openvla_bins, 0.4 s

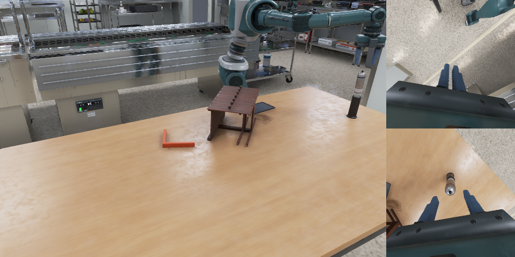R 793 -307 1371, 3 88 47, 98 6 -18, 60. L 686 -717 2117, 0 89 45, -89 -21 41, 9. Base. Camera 621, 0 -89 -45

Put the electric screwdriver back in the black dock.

128 120 124 128 128 128 140 128 128 128 128 128 128 22 128 128 128
